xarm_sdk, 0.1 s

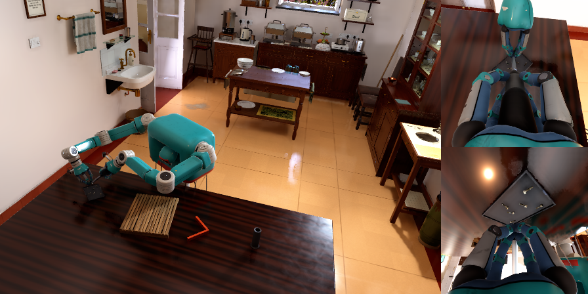R 539 -223 829, -24 44 -87, -92 19 35, 0, tips 0 -6 124, 6 0 124, 0 5 123, -5 0 123. L 483 -125 924, 32 -62 -72, -31 -78 54, 22, tips 0 20 123, 19 0 122, 0 -16 122, -16 0 122. Base. Camera 1261 1415 2069, -66 -57 -49, -69 72 8
right.set_servo_cartesian([539.2, -223.0, 829.0, 158.2, 21.2, -109.6])
right.set_gripper_position(0)
right.move_thumb(0.0, -6.2, 123.8)
right.move_index(6.3, 0.0, 124.3)
right.move_middle(0.0, 5.2, 123.5)
right.move_ring(-5.3, 0.0, 123.4)
left.set_servo_cartesian([482.6, -125.4, 923.6, 143.1, -26.6, -3.3])
left.set_gripper_position(150)
left.move_thumb(0.0, 19.7, 122.6)
left.move_index(19.1, 0.0, 122.5)
left.move_middle(0.0, -16.0, 121.5)
left.move_ring(-16.1, 0.0, 121.8)
base.move(0.0, 0.0, 0.0)

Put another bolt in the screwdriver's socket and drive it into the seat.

right.set_servo_cartesian([539.1, -223.0, 829.0, 158.2, 21.2, -109.6])
right.set_gripper_position(2)
right.move_thumb(0.0, 7.9, 115.5)
right.move_index(-13.8, 0.0, 111.6)
right.move_middle(0.0, -13.4, 111.5)
right.move_ring(12.4, 0.0, 112.3)
left.set_servo_cartesian([482.7, -126.2, 923.4, 143.1, -26.6, -3.2])
left.set_gripper_position(52)
left.move_thumb(-1.0, -1.9, 110.5)
left.move_index(-12.9, -3.0, 100.4)
left.move_middle(-5.0, 13.0, 100.6)
left.move_ring(14.9, -3.0, 98.8)
base.move(-0.1, 0.0, 0.0)
